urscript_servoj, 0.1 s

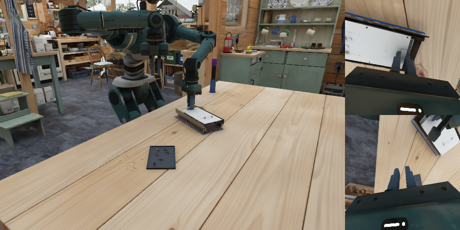R joints 113 75 -106 131 -82 91 -65, 331 -290 252, 0 0 -100, 87 50 0, 16. L joints 81 -7 -108 74 -94 71 -34, 406 -110 60, 0 -1 -100, -89 46 0, 11. Torso joints 403. Base. Camera 935 -1063 436, -52 77 -36, 83 56 0
servoj([1.9752, 1.3140, -1.8541, 2.2845, -1.4246, 1.5868, -1.1376]) # right
rq_move(217) # right
servoj([1.4096, -0.1218, -1.8786, 1.2849, -1.6453, 1.2438, -0.6017]) # left
rq_move(229) # left
set_torso([0.403])
set_base([0.000, 0.000, 0.0000])

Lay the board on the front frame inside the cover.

servoj([1.4083, -0.0970, -1.8923, 1.3514, -1.6645, 1.2335, -0.5547]) # left
rq_move(255) # left
